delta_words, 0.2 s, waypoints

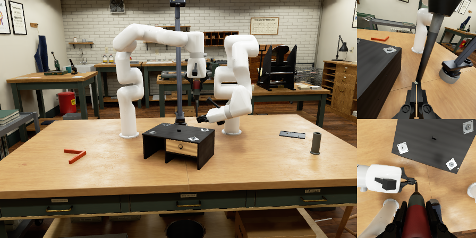R 95 244 1500, 0 100 -2, -99 0 16, 36. L 121 428 1492, -87 34 35, 31 -17 93, 2. Camera 585, 0 27 96, 100 1 0

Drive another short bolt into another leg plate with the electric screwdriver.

R down 1 tipaway 0 close 36 L up 1 away 3 tipaway 0 close 2
